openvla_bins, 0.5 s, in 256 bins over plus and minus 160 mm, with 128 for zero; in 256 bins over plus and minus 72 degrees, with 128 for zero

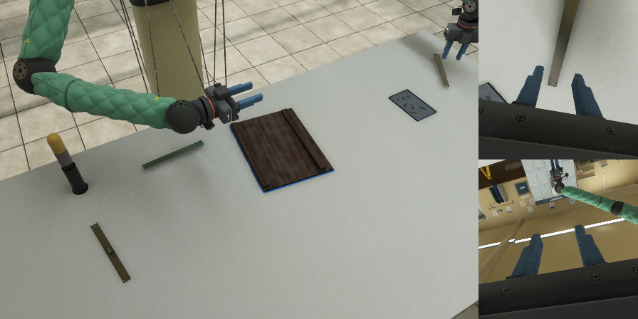R 38 -186 1070, 88 -36 30, -47 -67 57, 46. L 803 -392 1465, 0 65 76, 99 11 -10, 41. Base. Camera 966, -1 -65 -76

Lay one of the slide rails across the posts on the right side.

128 128 128 128 128 128 107 126 176 153 128 128 128 88 128 128 128
